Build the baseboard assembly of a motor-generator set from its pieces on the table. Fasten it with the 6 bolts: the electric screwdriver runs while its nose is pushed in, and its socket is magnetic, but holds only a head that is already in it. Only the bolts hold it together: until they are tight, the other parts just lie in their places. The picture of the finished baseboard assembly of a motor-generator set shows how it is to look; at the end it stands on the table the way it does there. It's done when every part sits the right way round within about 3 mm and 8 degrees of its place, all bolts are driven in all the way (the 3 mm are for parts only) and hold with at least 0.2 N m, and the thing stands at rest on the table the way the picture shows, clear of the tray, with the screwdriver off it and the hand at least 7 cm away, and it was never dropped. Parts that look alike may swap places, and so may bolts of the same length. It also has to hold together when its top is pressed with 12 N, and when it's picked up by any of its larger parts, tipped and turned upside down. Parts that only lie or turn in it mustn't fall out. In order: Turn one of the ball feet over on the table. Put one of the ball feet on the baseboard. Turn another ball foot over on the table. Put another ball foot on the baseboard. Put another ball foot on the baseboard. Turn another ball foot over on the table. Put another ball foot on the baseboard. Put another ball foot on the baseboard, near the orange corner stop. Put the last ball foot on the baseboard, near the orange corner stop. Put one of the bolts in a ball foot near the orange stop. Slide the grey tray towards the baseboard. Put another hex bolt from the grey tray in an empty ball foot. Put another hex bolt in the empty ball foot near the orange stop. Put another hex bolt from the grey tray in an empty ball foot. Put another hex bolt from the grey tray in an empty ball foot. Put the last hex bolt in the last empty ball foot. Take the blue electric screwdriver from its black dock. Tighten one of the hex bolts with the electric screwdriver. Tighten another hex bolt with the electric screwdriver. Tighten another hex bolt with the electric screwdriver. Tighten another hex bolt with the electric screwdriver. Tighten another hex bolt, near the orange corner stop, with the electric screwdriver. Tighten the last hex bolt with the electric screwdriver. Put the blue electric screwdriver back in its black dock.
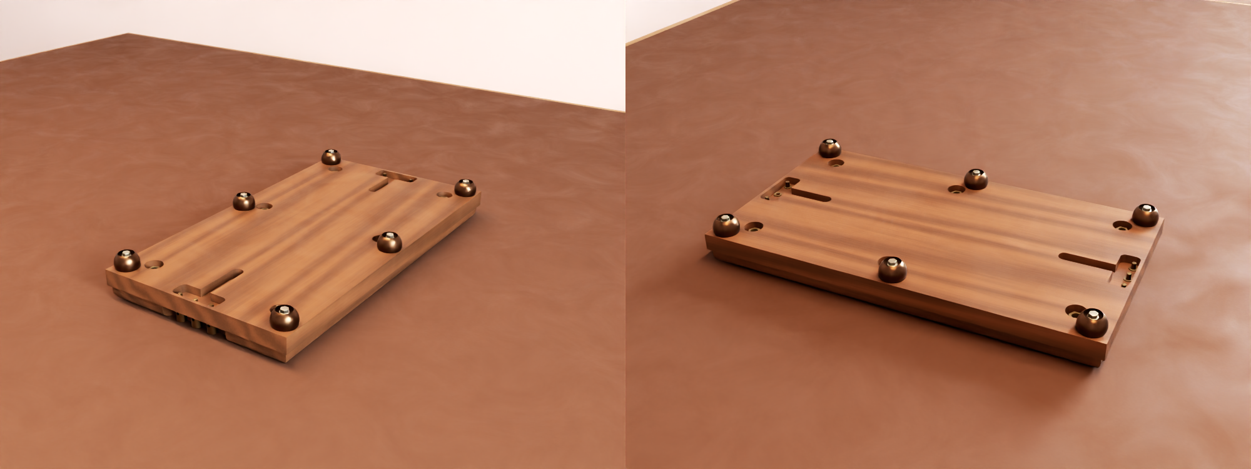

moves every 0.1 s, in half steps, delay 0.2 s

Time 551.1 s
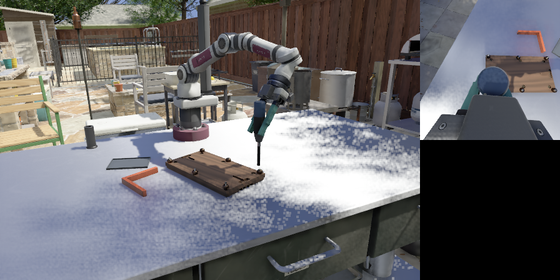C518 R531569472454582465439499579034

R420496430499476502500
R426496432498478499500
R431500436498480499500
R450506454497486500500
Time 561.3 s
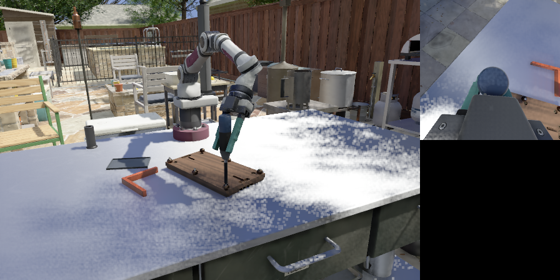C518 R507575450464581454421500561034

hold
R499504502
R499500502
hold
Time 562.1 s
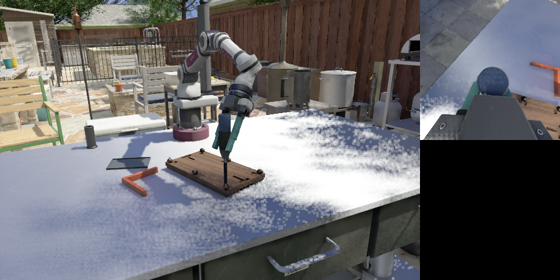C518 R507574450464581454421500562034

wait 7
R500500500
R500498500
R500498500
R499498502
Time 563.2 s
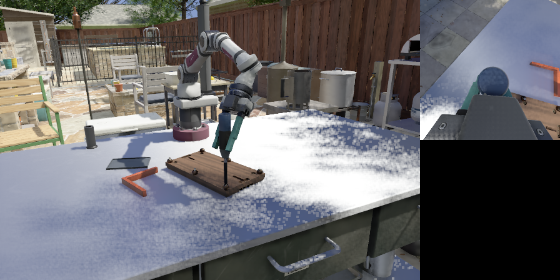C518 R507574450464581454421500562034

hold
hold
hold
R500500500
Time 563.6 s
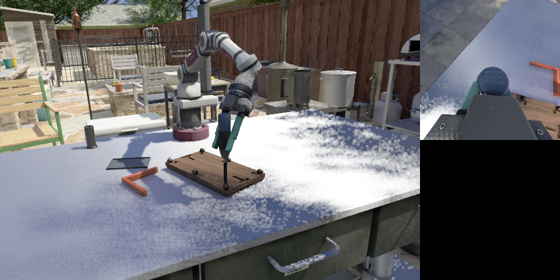C518 R507574450464582454421500562034

R502502501
hold
R502504501
R500506500
R498508499
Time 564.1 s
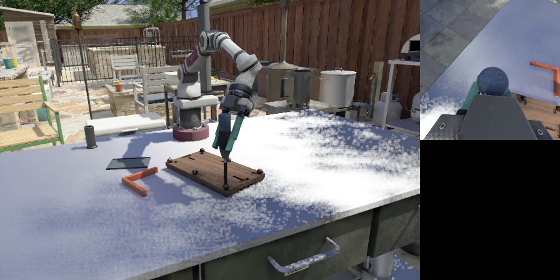C518 R507574450464581454421500562034

R498508499
hold
R500506500
hold
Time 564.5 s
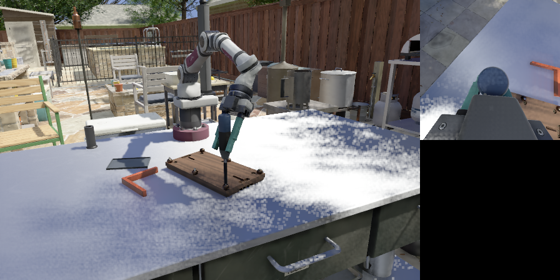C518 R507575450464582455421500561034

hold
R498506499
hold
R500508500
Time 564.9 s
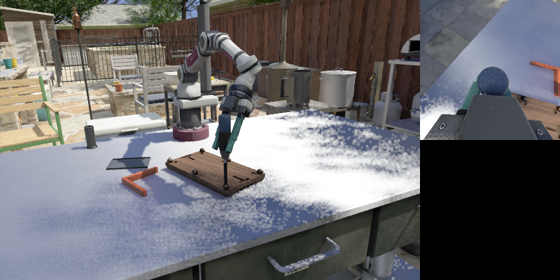C518 R507575450464581454421500561034

hold
hold
hold
R500504500
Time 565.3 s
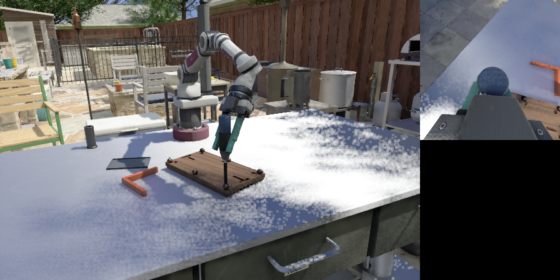C518 R507575450464581454421500561034

R500500500
R500498500
R500498500
R500498500
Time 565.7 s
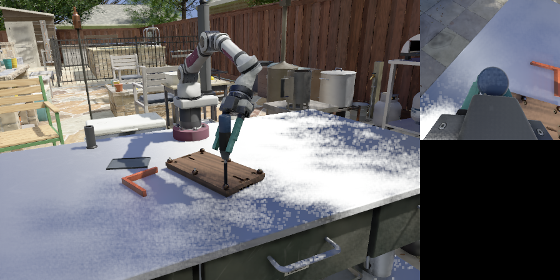C518 R507575450464581454421500561034

hold
R500498500
hold
hold
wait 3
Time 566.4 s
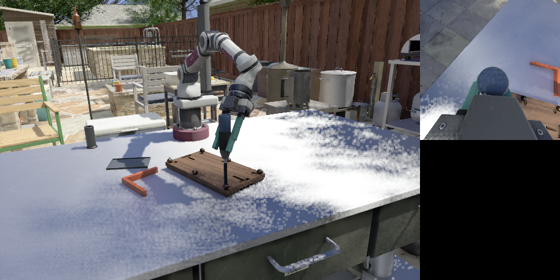C518 R507575450464581454421500562034

hold
hold
hold
R500500500
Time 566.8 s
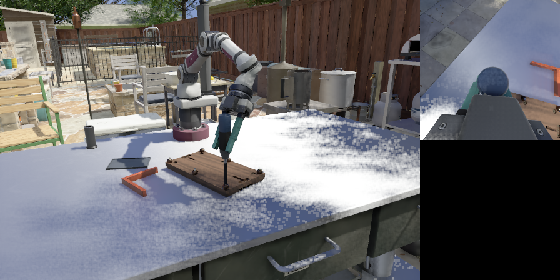C518 R507575450464582454421500562034

R500502500
R500504500
R500508500
R500510500
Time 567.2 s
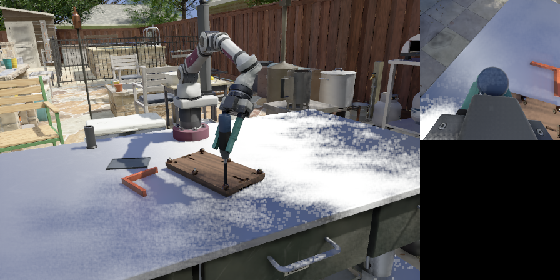C518 R507575450464582454421500561034

hold
hold
R498506499
hold
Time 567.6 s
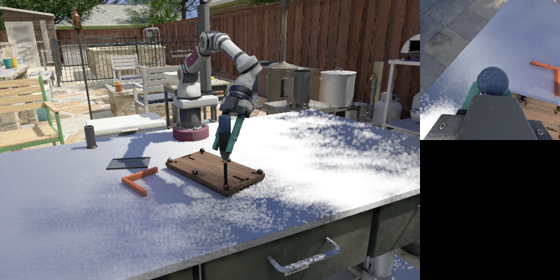C518 R507575450464581454421500561034

hold
R500508500
hold
hold
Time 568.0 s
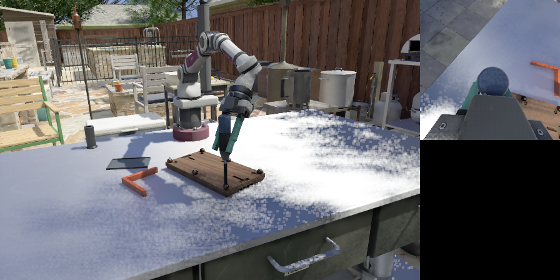C518 R507575450464582455421500561034

hold
hold
hold
hold
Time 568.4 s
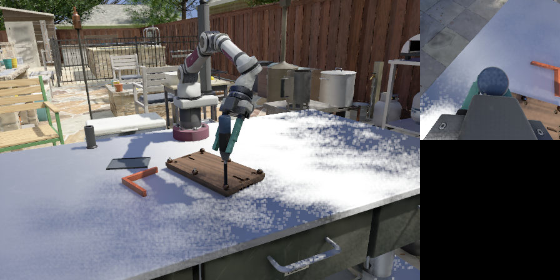C518 R507576450464582454421500561034

hold
R500508500
hold
hold
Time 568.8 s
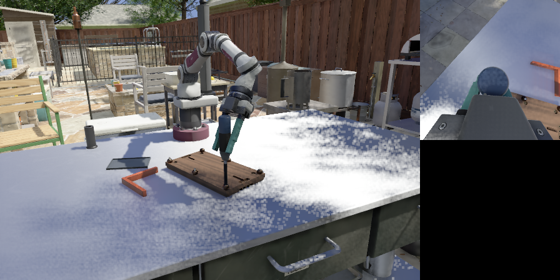C518 R507576450464582454421500561034

hold
hold
hold
hold
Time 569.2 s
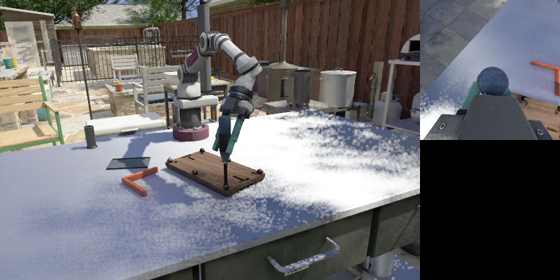C518 R507576450464581454421500561034

R498506499
hold
hold
R500506500
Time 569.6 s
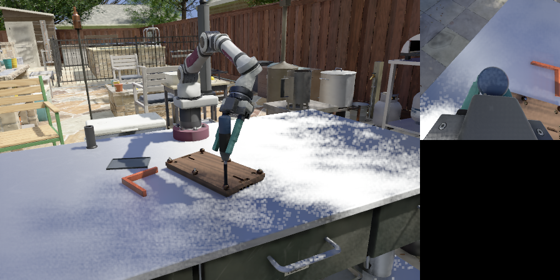C518 R507576450464582455421500561034

R500508500
hold
hold
hold
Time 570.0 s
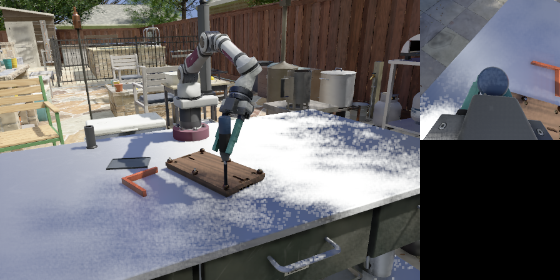C518 R507576450464581454421500561034

hold
hold
hold
hold
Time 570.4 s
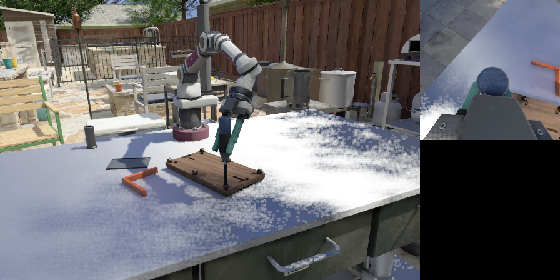C518 R507576450464581454421500561034

hold
R498508499
hold
hold
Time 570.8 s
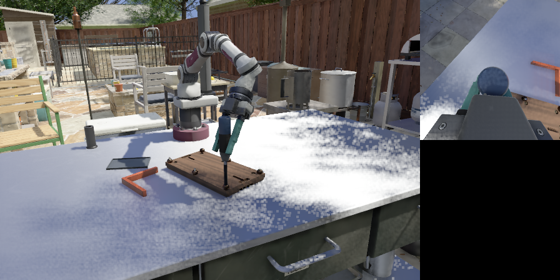C518 R507577450464581454421500561034

R500506500
hold
hold
hold
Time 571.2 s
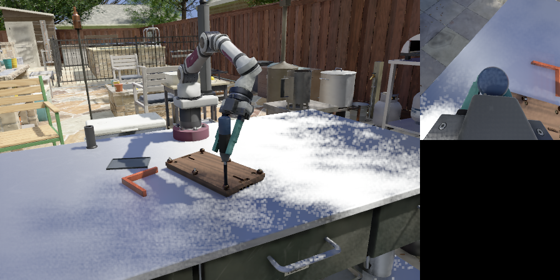C518 R507577450464582455421500561034

hold
hold
R500502500
R500500500
R500500500
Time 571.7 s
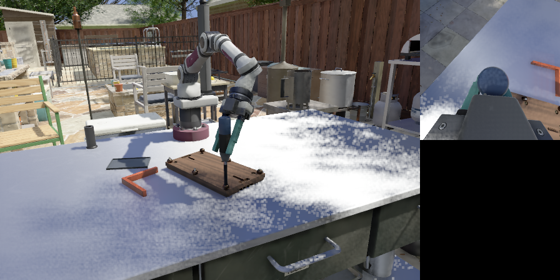C518 R507576450464581454421500561034

R498500499
hold
hold
R500500500
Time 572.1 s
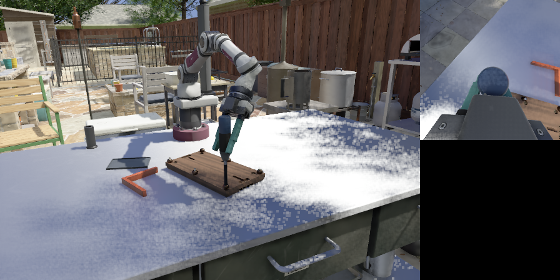C518 R507576450464582455421500561034

hold
hold
hold
hold
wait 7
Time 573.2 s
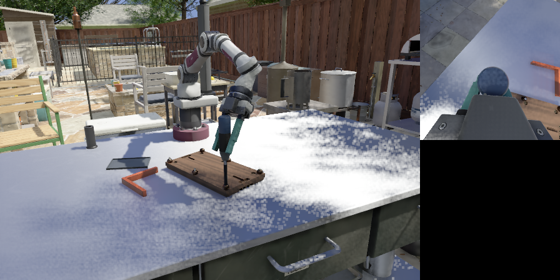C518 R507576450464582454421500562034

hold
hold
hold
hold
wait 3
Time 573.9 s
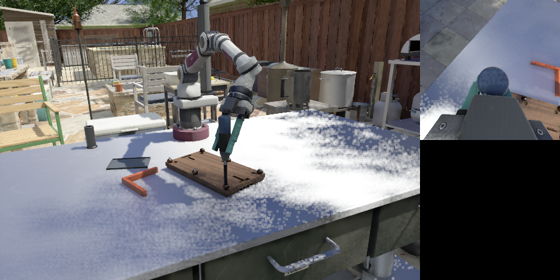C518 R507576450464582454421500562034

hold
hold
hold
hold
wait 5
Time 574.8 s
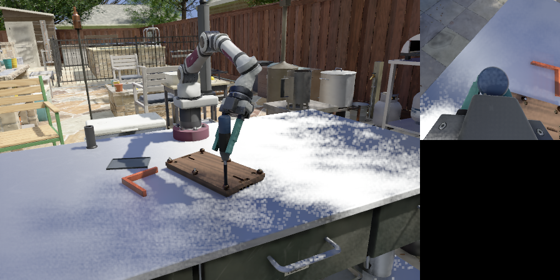C518 R507576450464582454421500562034

hold
hold
hold
hold
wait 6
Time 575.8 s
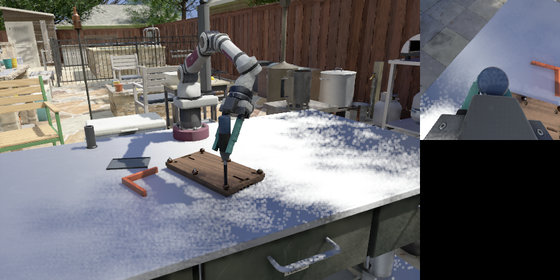C518 R507576450464582455421500562034

hold
hold
hold
hold
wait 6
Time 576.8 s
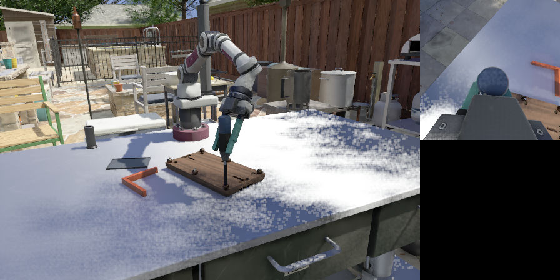C518 R507576450464582455421500562034

hold
hold
hold
hold
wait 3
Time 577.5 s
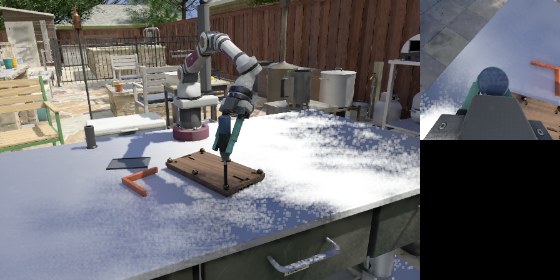C518 R507576450464582454421500562034

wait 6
R500494500
R500482500
R494464508
R482452522
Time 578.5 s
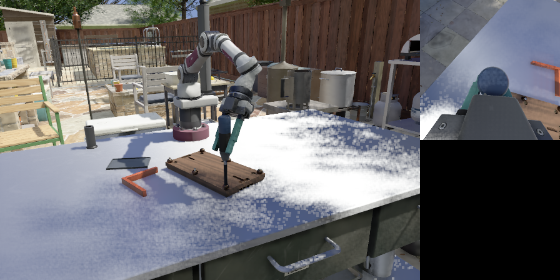C518 R507576450464582454421500562034

R464460541
R448478561500498500500
R437492575502498501500
R432496581502498501500
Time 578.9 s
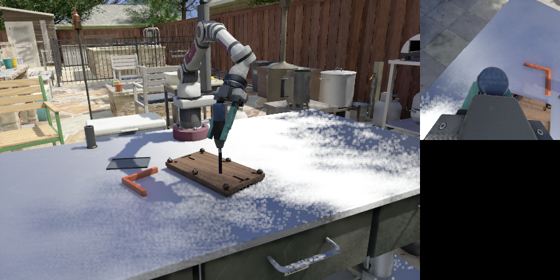C518 R500568457465581453420501560034

R433498577
R437498572504500501500
R452506556504500501500
R472516531
